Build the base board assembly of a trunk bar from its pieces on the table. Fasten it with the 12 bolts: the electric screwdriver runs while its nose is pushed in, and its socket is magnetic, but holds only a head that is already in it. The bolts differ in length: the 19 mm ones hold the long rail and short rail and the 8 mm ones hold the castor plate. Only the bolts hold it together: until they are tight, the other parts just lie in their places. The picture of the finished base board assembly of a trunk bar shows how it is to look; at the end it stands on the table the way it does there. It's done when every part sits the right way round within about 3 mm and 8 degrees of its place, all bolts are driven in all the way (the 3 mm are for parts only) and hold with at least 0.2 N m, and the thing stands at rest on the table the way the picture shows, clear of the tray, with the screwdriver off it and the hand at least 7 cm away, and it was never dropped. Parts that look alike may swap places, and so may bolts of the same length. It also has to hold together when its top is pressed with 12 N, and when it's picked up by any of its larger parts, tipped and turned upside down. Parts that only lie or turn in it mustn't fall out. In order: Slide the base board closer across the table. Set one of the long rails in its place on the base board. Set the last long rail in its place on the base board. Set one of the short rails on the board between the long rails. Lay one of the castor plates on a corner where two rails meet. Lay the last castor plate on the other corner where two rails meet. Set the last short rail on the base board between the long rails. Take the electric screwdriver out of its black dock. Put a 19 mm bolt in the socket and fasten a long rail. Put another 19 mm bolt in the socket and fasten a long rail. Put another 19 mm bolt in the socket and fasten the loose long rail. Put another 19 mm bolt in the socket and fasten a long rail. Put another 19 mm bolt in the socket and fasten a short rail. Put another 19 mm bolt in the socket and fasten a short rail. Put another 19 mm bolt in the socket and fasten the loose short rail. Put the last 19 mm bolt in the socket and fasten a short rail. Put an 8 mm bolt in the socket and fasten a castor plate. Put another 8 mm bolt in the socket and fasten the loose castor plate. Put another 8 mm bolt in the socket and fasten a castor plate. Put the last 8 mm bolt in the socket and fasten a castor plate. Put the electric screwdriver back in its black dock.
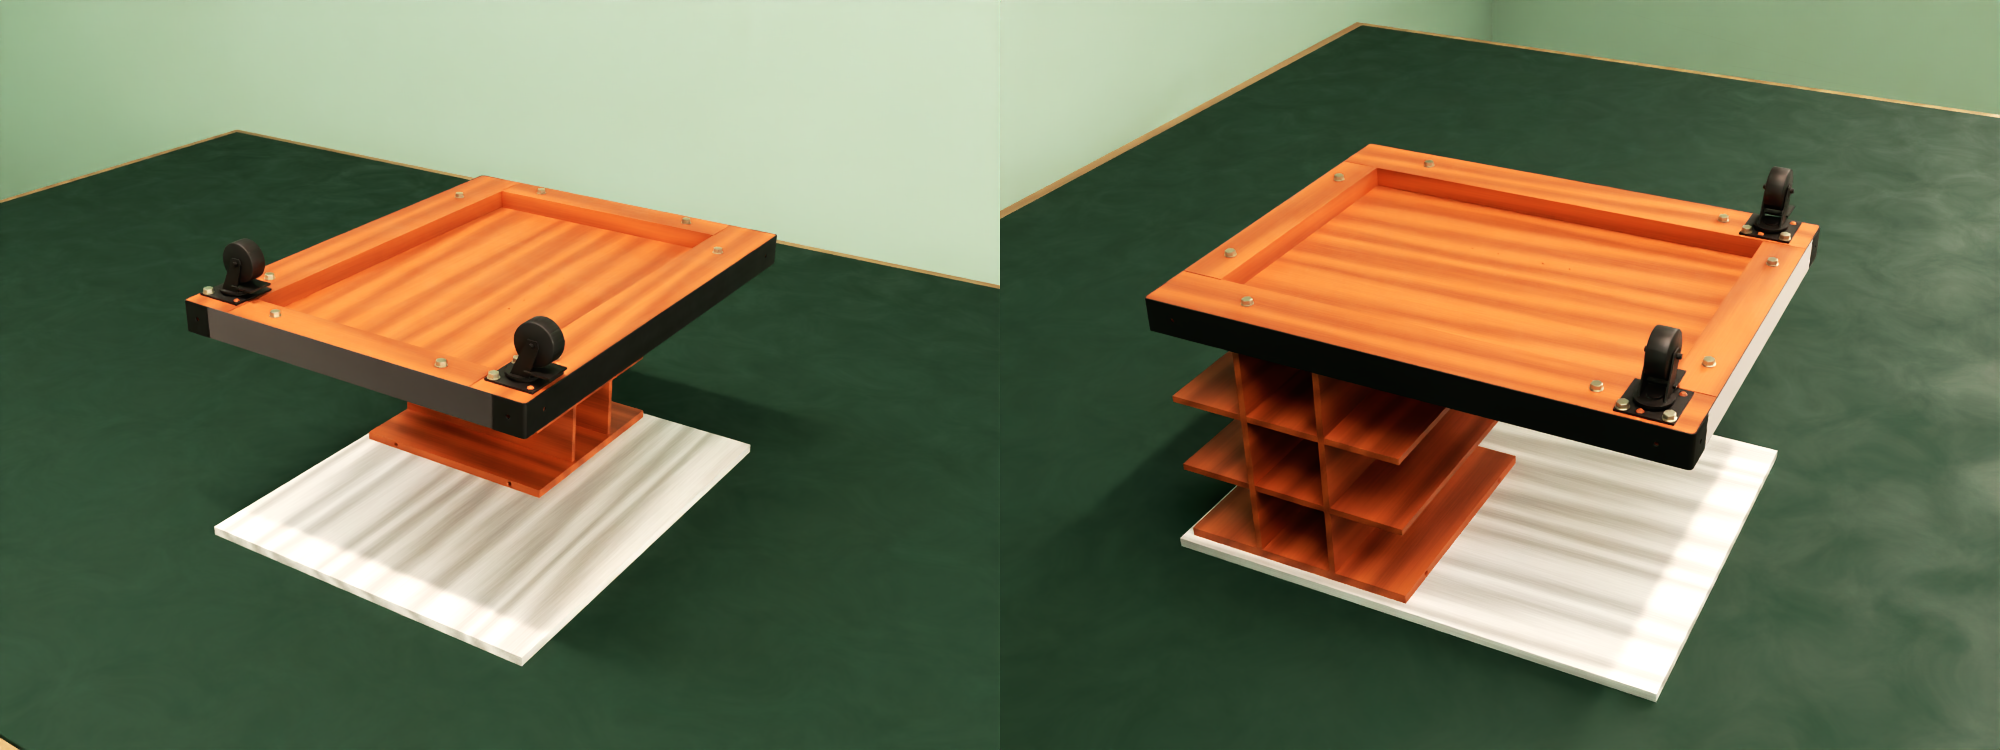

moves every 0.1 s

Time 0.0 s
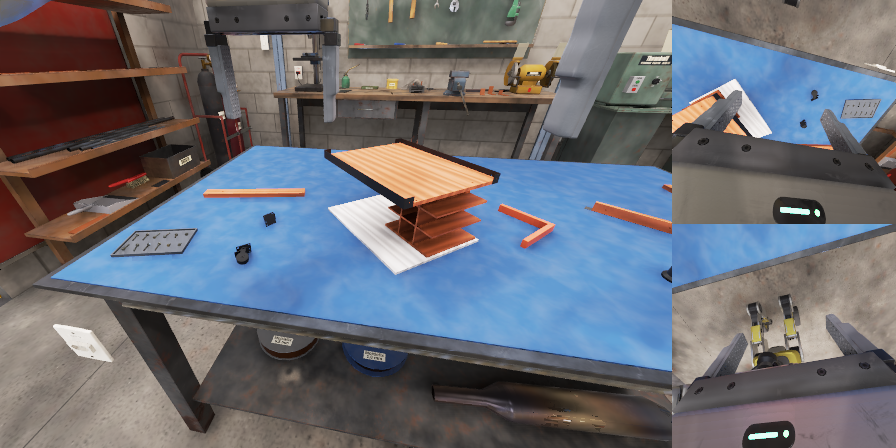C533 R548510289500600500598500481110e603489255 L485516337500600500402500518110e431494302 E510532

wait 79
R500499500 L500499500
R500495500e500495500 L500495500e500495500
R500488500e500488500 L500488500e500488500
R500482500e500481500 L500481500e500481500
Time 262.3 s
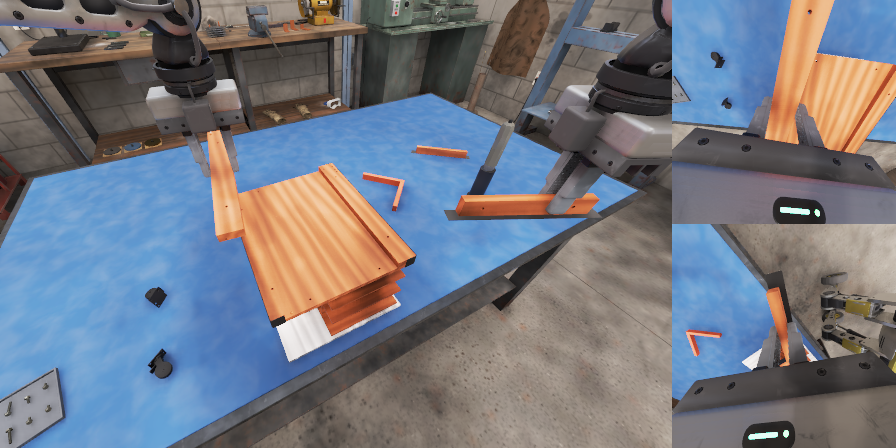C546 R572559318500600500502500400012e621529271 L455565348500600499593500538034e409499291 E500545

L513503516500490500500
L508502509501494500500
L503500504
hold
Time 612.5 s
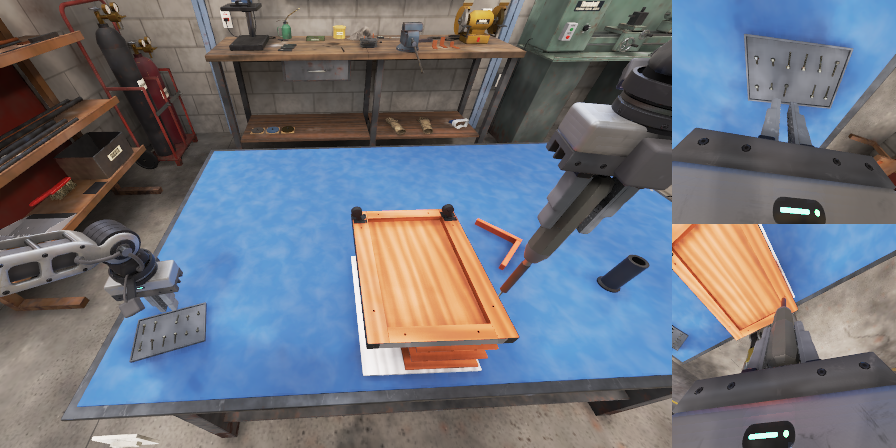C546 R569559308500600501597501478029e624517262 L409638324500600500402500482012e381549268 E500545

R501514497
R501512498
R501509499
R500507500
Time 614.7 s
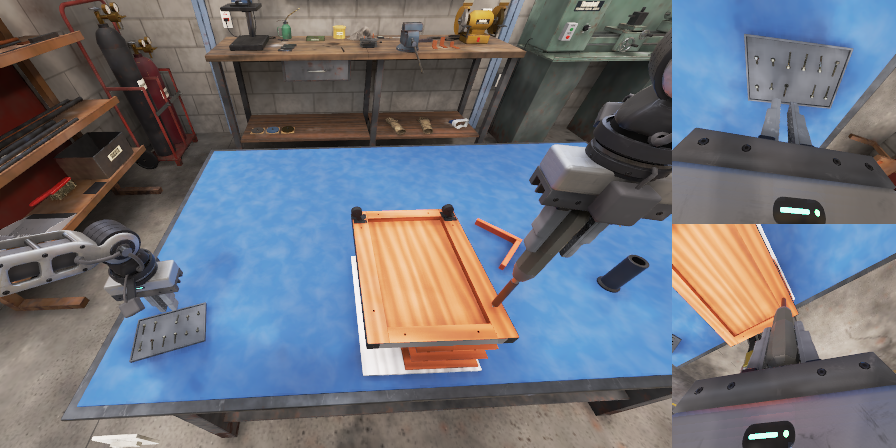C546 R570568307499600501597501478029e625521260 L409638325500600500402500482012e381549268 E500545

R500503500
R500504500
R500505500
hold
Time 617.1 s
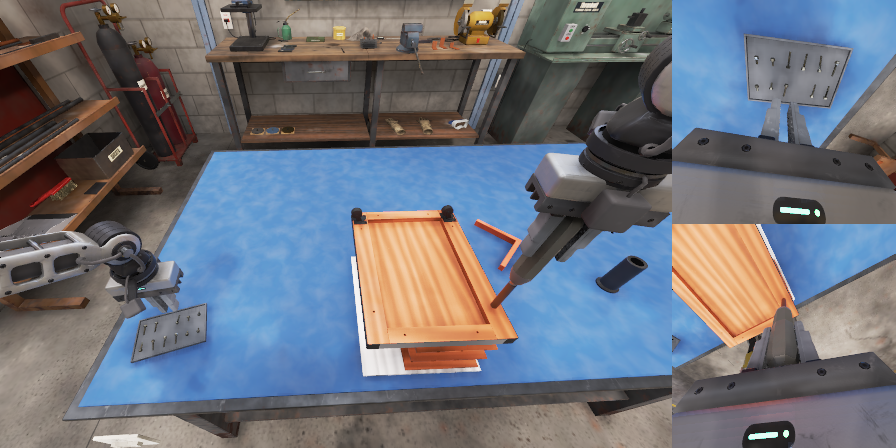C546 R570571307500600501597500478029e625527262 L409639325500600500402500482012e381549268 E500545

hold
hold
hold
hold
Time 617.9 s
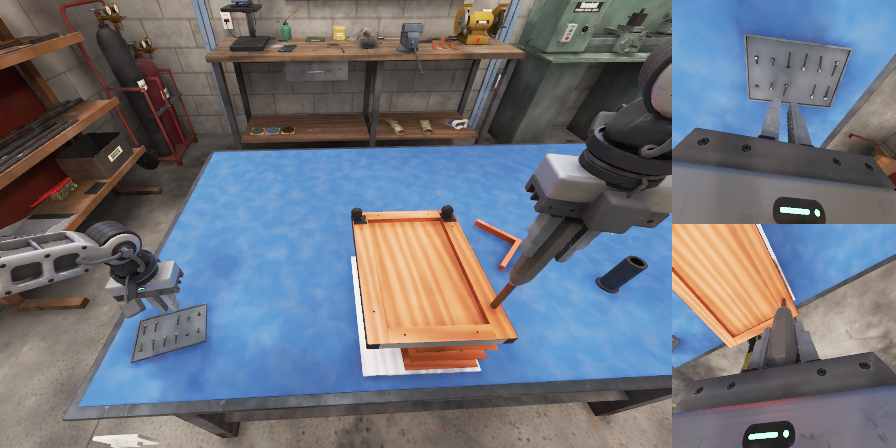C546 R570571307499600501597501478029e625527262 L409639325500600500402500482012e381549268 E500545

hold
hold
hold
hold
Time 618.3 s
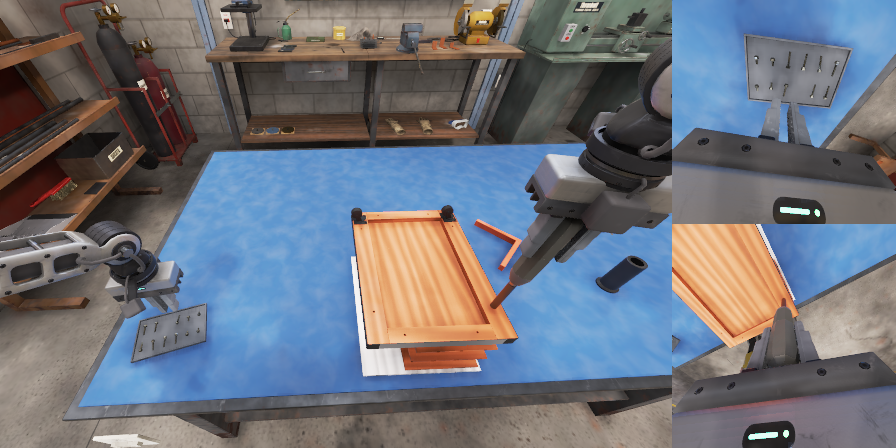C546 R570571307499600501597501478029e625527261 L409639325500600500402500482012e381549268 E500545

hold
hold
hold
hold
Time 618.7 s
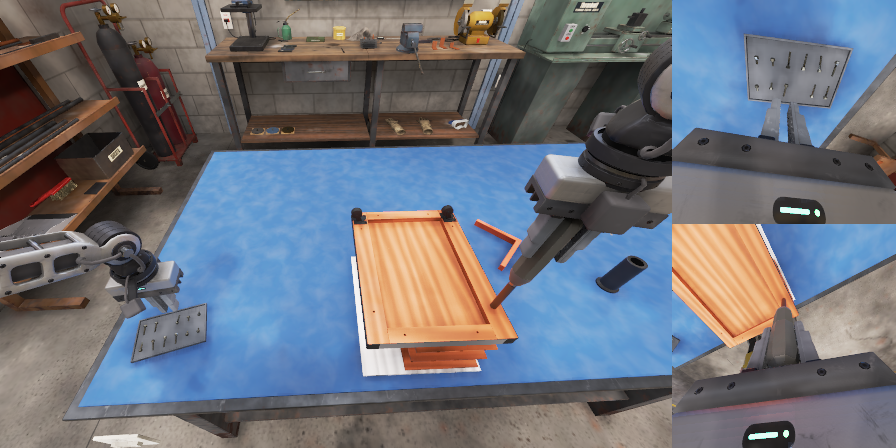C546 R570571307499600501597501478029e625527261 L409639325500600500402500482012e381549268 E500545

R500506500
hold
hold
hold
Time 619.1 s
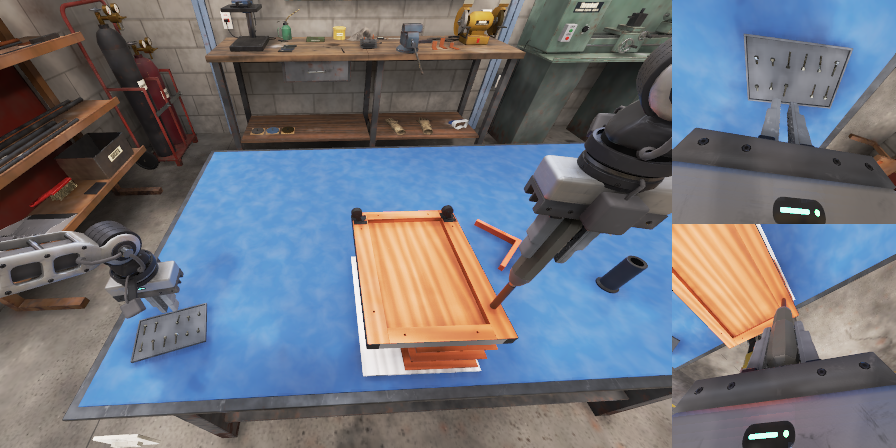C546 R570571307500600501597500478029e625527262 L409639325500600500402500482012e381549268 E500545

hold
hold
hold
R501506501
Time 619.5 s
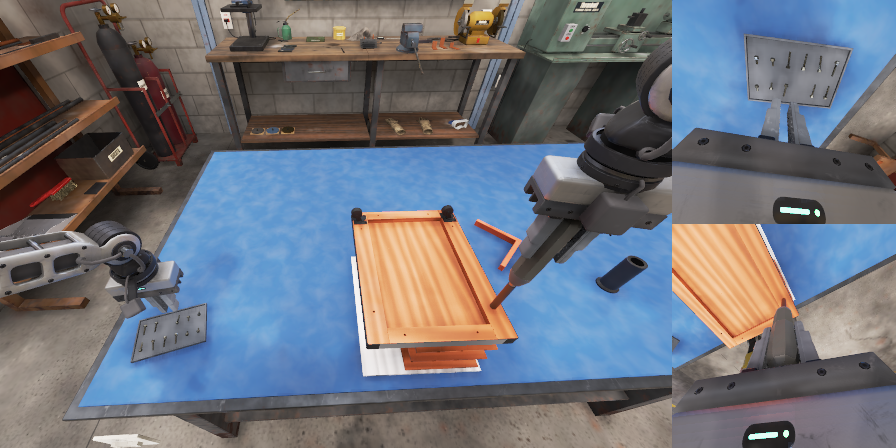C546 R570571307500600501597500478029e625527262 L409639325500600500402500482012e381549268 E500545

hold
hold
hold
hold
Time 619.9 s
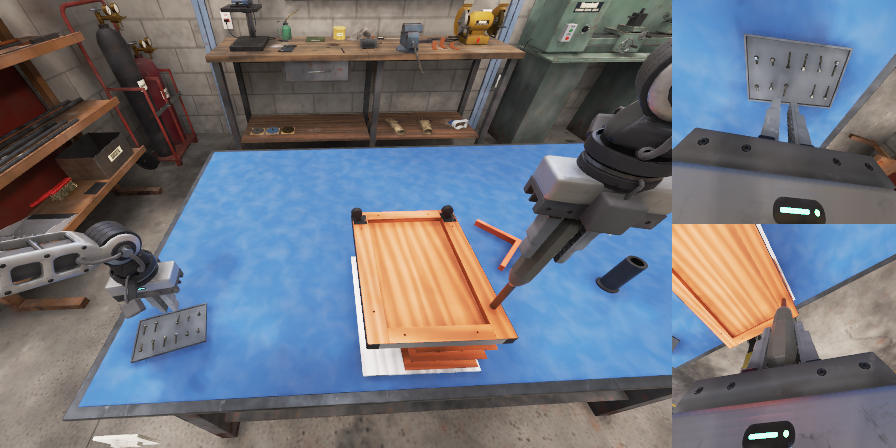C546 R570572307500600501597501478029e625527262 L409639325500600500402500482012e381549268 E500545

hold
hold
hold
hold
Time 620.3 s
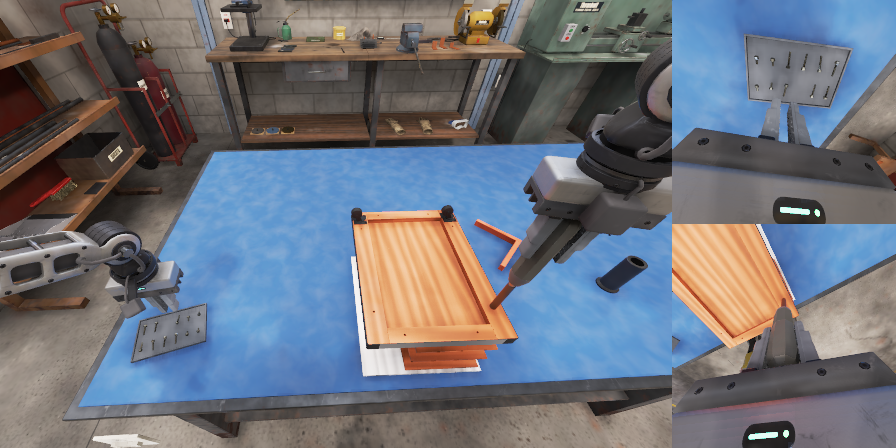C546 R570572307500600500597501478029e625527262 L409639325500600500402500482012e381549268 E500545

hold
hold
hold
hold
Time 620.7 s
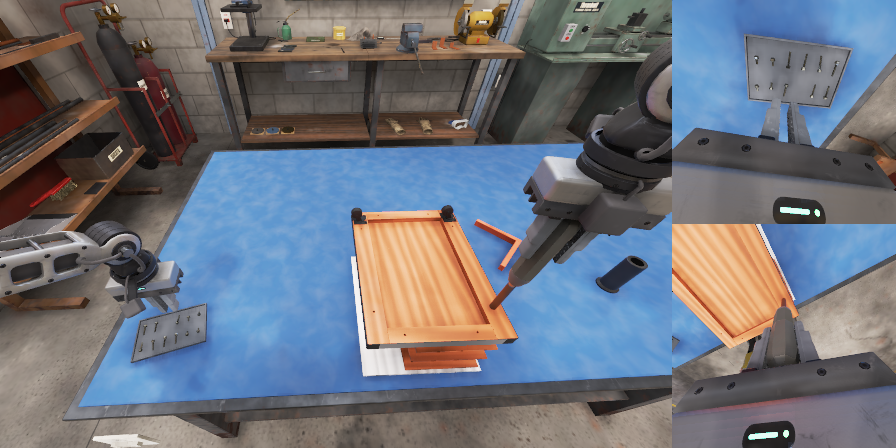C546 R570572307500600501597501478029e625527262 L409639325500600500402500482012e381549268 E500545

R501505500
hold
hold
hold
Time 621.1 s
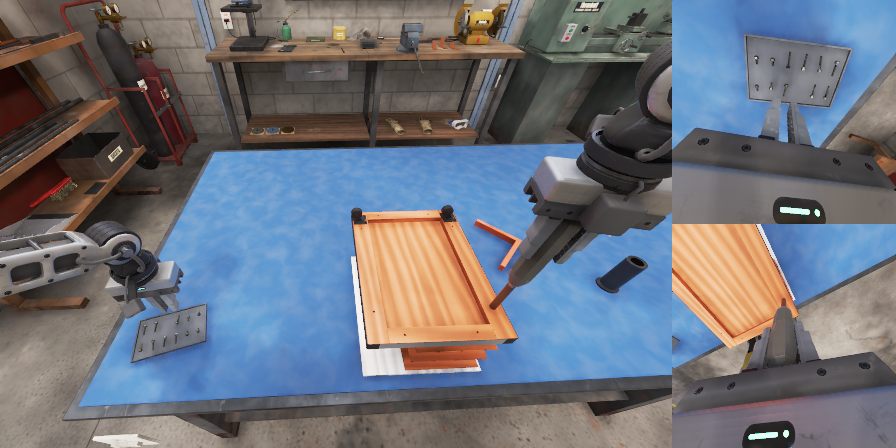C546 R570572307499600501597501478029e625527262 L409639325500600500402500482012e381549268 E500545

L500502500
L500508500
L501514499
L501517499
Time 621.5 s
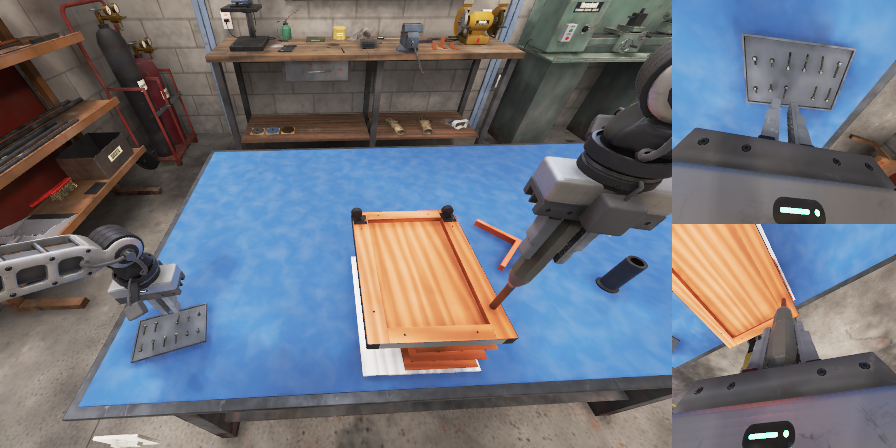C546 R570572307499600501597501478029e625527261 L409642325500600500402500482012e382551269 E500545

L500516499500499500500
L500513499
L501510499
L501508500
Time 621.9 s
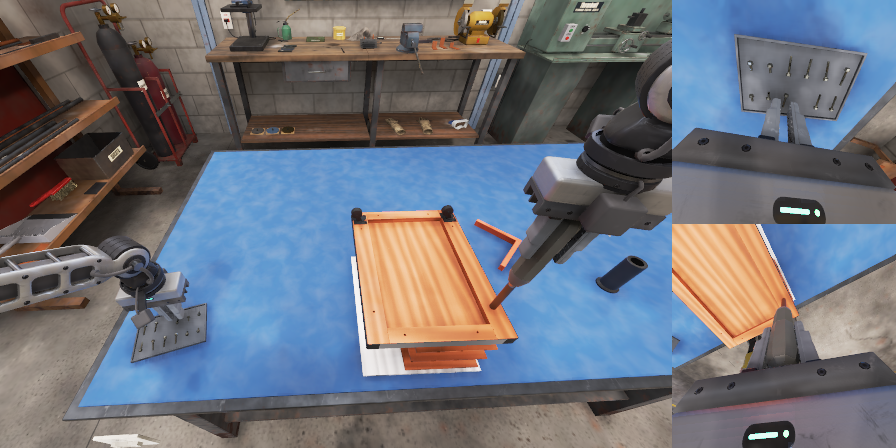C546 R570572307499600501597501478029e625527261 L409648324500600500402500481012e383553270 E500545

L500507500
L500507500
L500506501
hold
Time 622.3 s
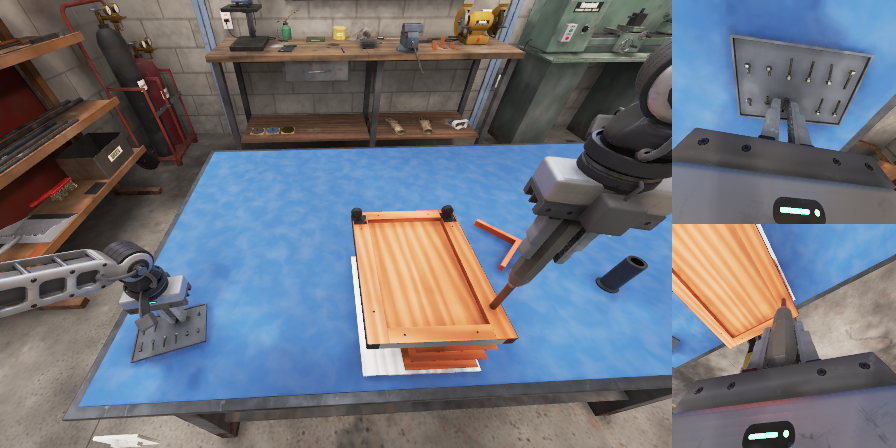C546 R570572307499600501597501478029e625527262 L409651324500600500402500481012e384555271 E500545

hold
hold
hold
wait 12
L500502501500500500488
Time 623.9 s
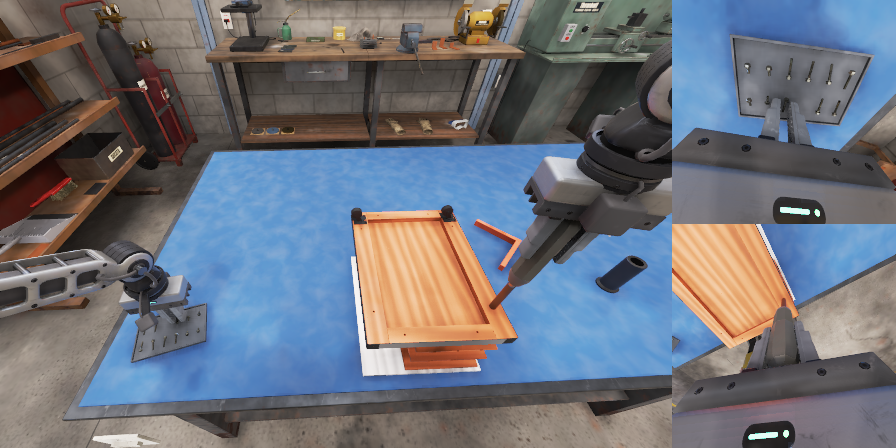C546 R570572307499600501597501478029e625527262 L409651324500600500402500481012e384555271 E500545

hold
hold
hold
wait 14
R501499501 L501496500
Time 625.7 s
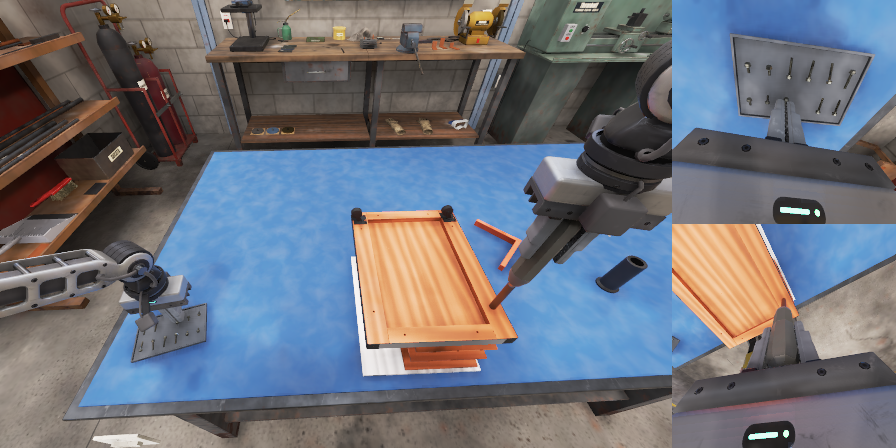C546 R570572307499600501597501478029e625527262 L409651324500600500402500481002e384555271 E500545

R501492501 L502488500500500499500
R502483501 L508478500500496496500
R501474500 L517473498499492491500
R494468499 L531477499498486484500
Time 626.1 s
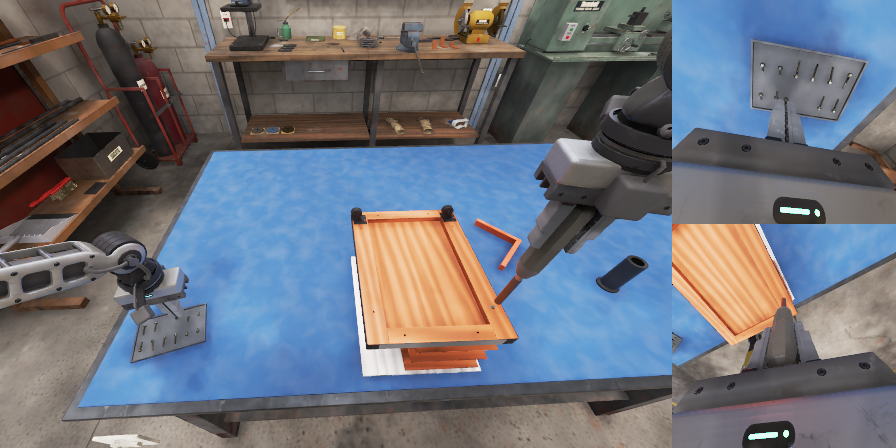C546 R570565307499600501597501478029e625525262 L413643323506600500403506475002e381551268 E500545

R486466501 L544486501496480478500
R472476504 L552495502494477474500
R459489506 L554499501492476473500
R452497508 L552499499489477473500
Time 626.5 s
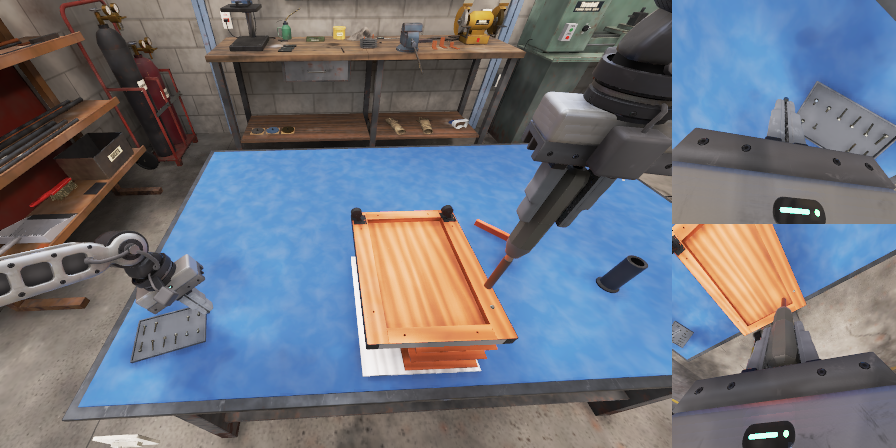C546 R559555309500600501597500478029e619520272 L433639324541591499423533445002e382555268 E500545

R450499509 L551498497487478473500e507516502
R450499509 L551496497485479473500
R450498508e463488532 L551495498484481473500
R450498507 L551495498482483472500
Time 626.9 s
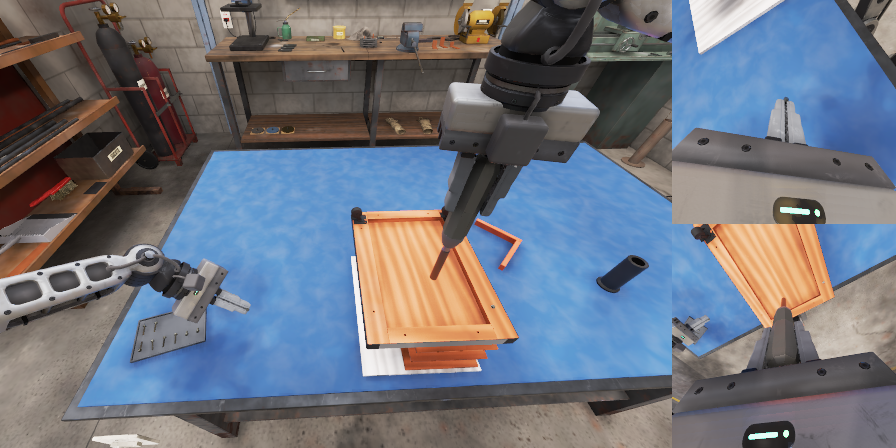C546 R538554313500600500597500477029e604516288 L455637323573568499460541418002e386562268 E500545

R451499507 L551494497480485472500
R450499507 L550493497478487473500
R451501507 L548493498478489474500
R450500507 L544493499479492476500
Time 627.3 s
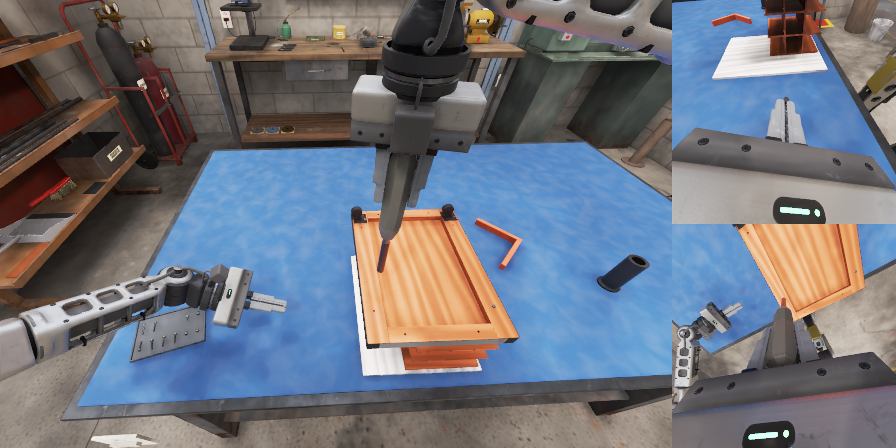C546 R517554316500600500597500477029e586513299 L477634322594534499491522403002e396576269 E500545

R450499507e453492514 L538494499482495479500
R451501508 L528496499487497484500
R453505508 L517498499491498490500
R462519506 L508499499495499495500
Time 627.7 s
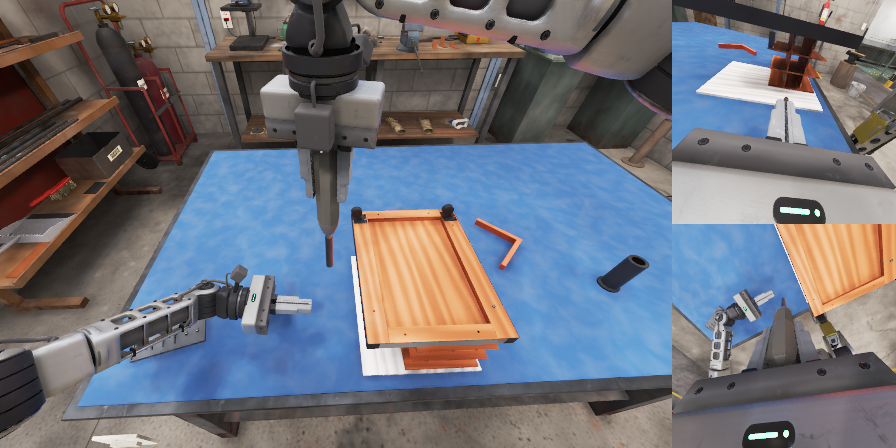C546 R496555319500600500597500477029e566511304 L489632321599510500499502400002e406585269 E500545

R473533503
R486543501 L501500500
R496547500
R501544500
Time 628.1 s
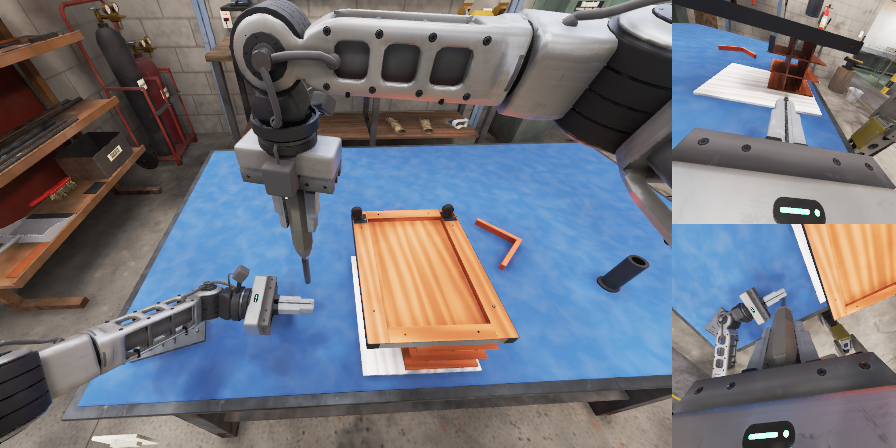C546 R488572320500600501597500478029e559519307 L490632321600509500500500400002e407585269 E500545

R502538501
R501527502
R501517501
R501508500
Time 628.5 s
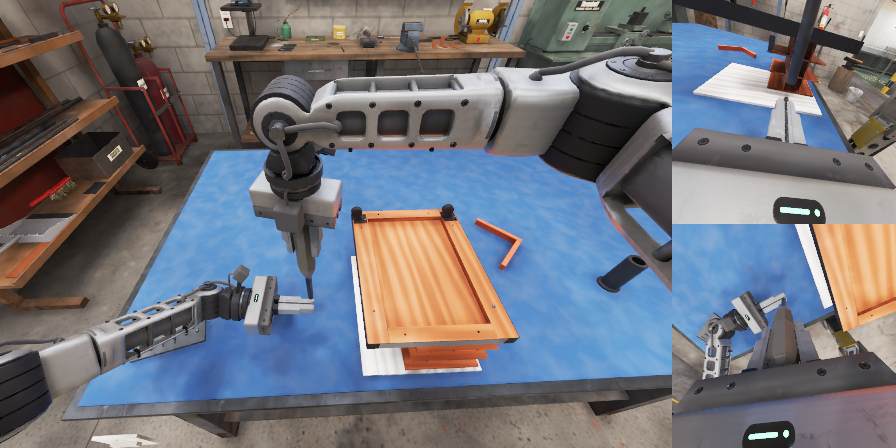C546 R489585320500600501597501477029e560526308 L490632321600509500500500400002e407585269 E500545

hold
hold
R500499500
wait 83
R501504500
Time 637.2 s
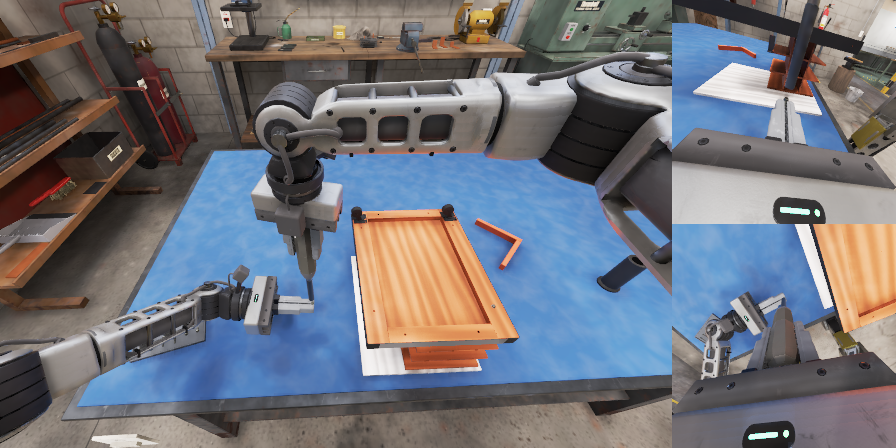C546 R489586320500600501597501478029e560526308 L490632321600509500500500400002e407585269 E500545

R501509501
R501510501
R501507500
R500506500
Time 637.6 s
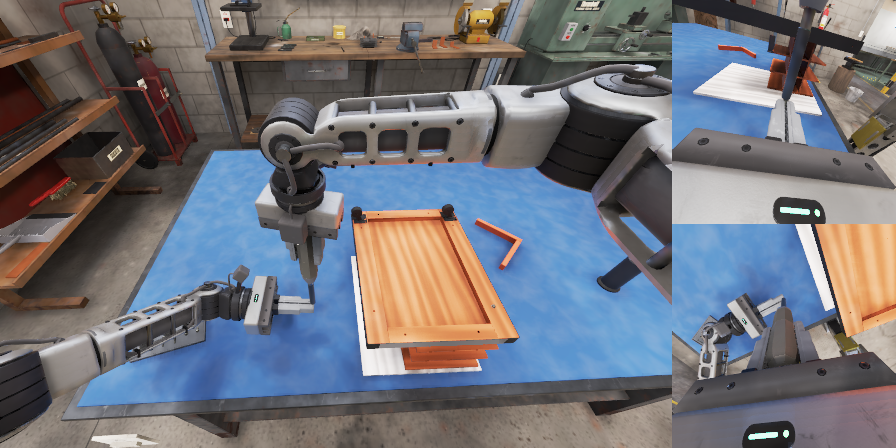C546 R489590320499600501597501478029e560528308 L490632321600509500500500400002e407585269 E500545

R500506500
R501507500
R502507500
R502507500
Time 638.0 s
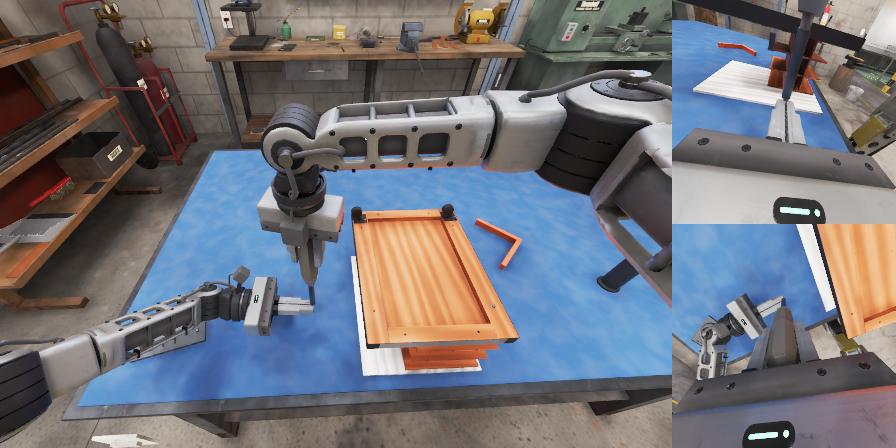C546 R489592321499600500597501478029e560529308 L489633321599510500500500400001e407585269 E500545

R501507501
hold
hold
R501500500
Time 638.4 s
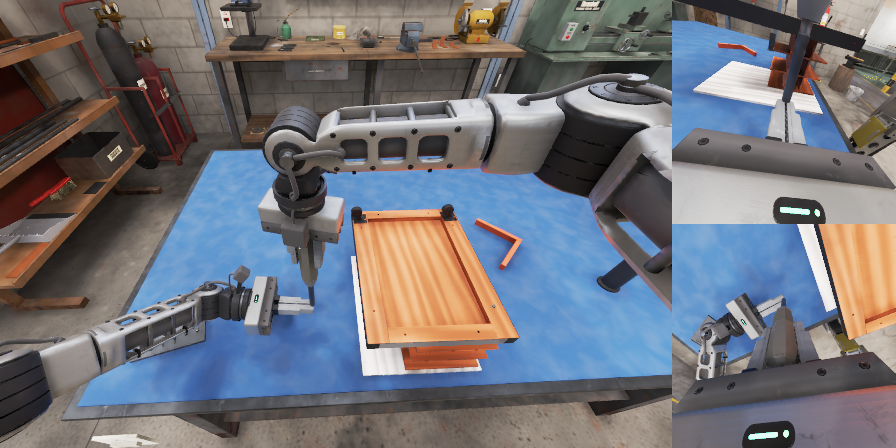C546 R489592321499600500598501478029e560530308 L490633321600510500500500400001e407585270 E500545

R501496500501500499500
R501497500
hold
hold
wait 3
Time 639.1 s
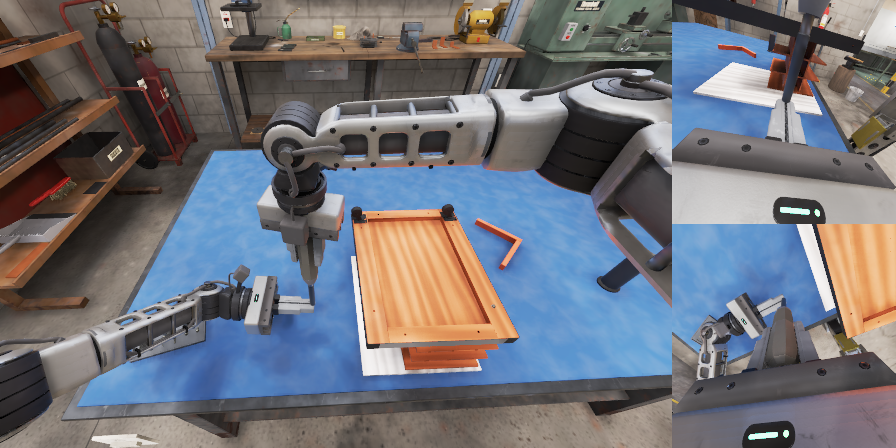C546 R489591321499600500598501478029e561529308 L490632321600509500500500400002e407585270 E500545

hold
L500499500500500499515
L500499500500500500510
L500499500500500500500
L499501499
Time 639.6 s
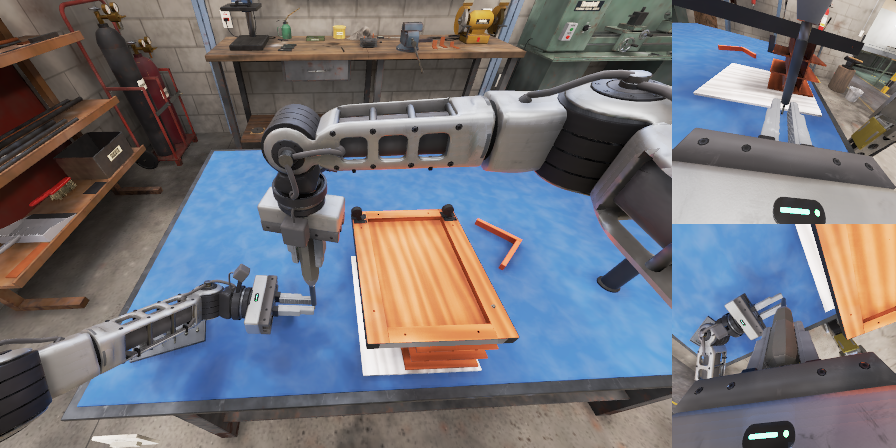C546 R490592321500600500598500478029e560529308 L490632321600509500500500400012e407585270 E500545

hold
hold
hold
hold
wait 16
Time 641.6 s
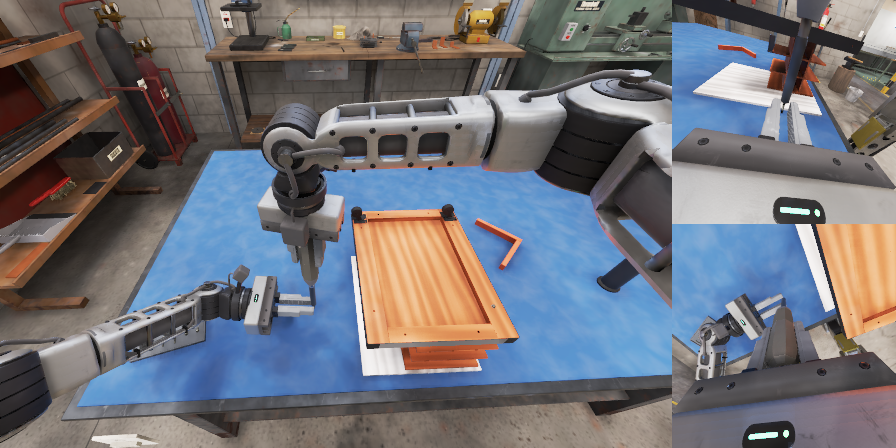C546 R490592321500600500598500478029e560529308 L490632321600509500500500400012e407585269 E500545

R500497500 L497500500
R500490501 L489499500
R499483501 L478499500497500502500e488490500
R499477500 L466500499491499508500
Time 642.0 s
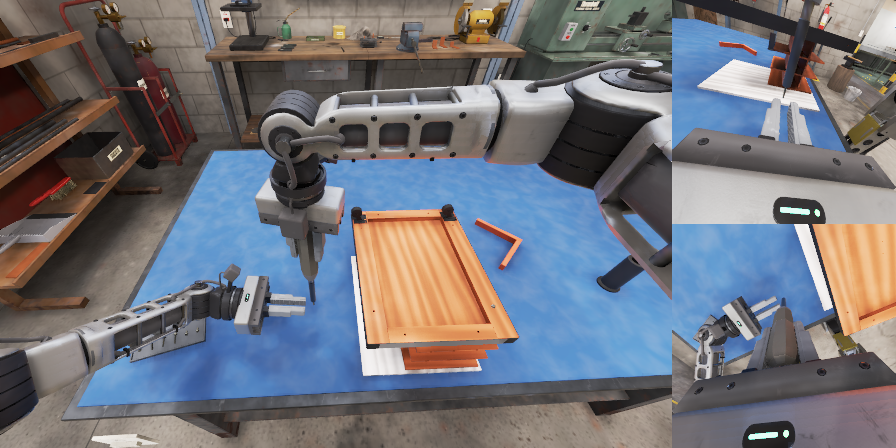C546 R489588321500600500598500478029e560528308 L485632321599510500500498400012e404583269 E500545

R500472500 L458502498484497513500
R502464499 L456503494477495519500
R502456499 L458502493473492522500
R501452500 L460501494473489524500
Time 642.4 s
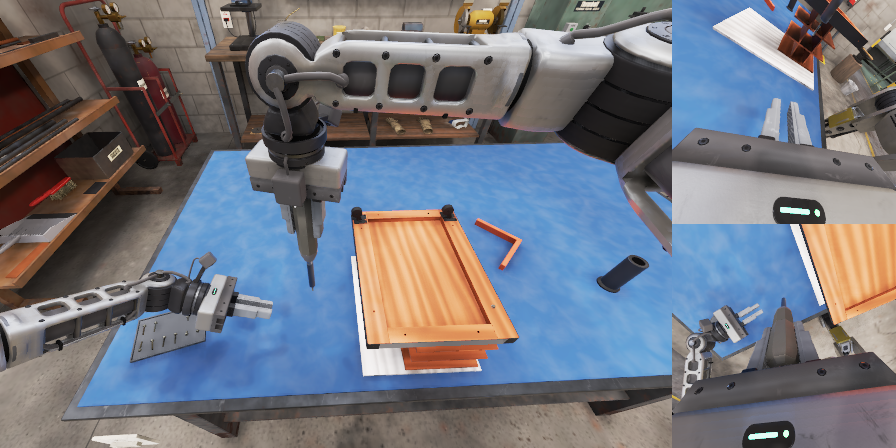C546 R490571321500600500598500478029e561520307 L465633319592540500515465407012e391570267 E500545

R503453502e500474495 L461502493473486525500
R510458506 L460502493474484524500
R520467512 L459502492476482524500
R531481516 L459502492478480524500
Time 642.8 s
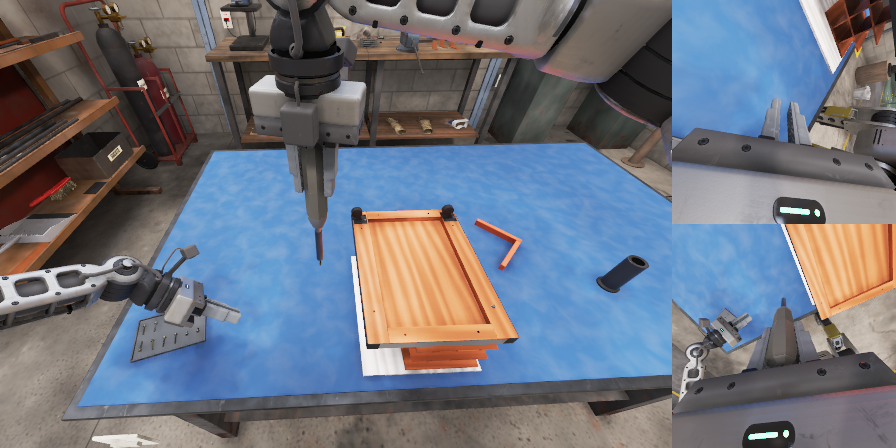C546 R494556323500600500598500478029e564512305 L450634316575566500546448428012e381554266 E500545

R539492518 L458501492480478525500
R542499520 L456502492481476525500
R543501522 L455501492484474524500e493477494
R543501522 L455501493486472524500
